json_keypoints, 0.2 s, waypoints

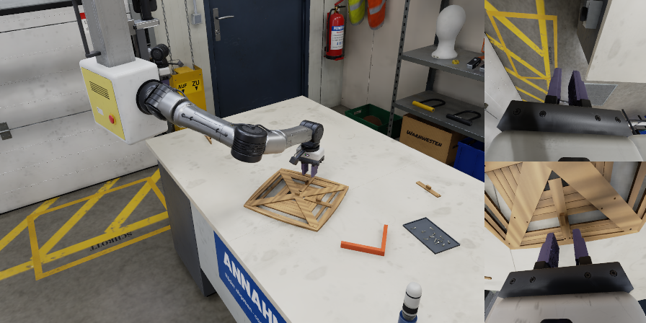R 423 -586 59, 0 0 -100, -25 97 0, 27. L 380 340 209, 0 0 -100, -34 -94 0, 16. Base. Camera -618 -1427 896, 55 66 -51, 74 -67 -6
{"right": {"points": [422.2, -586.3, 179.3, 428.6, -608.9, 59.3, 416.7, -563.7, 59.2]}, "left": {"points": [380.8, 340.0, 329.3, 374.4, 323.3, 209.3, 386.5, 356.9, 209.3]}, "base": [0.0, 0.0, 0.000]}

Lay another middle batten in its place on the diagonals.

{"right": {"points": [429.8, -583.9, 188.3, 436.2, -606.5, 68.3, 424.4, -561.3, 68.3]}, "left": {"points": [380.7, 339.8, 329.2, 374.3, 323.1, 209.2, 386.4, 356.7, 209.2]}, "base": [0.1, -0.1, 0.000]}
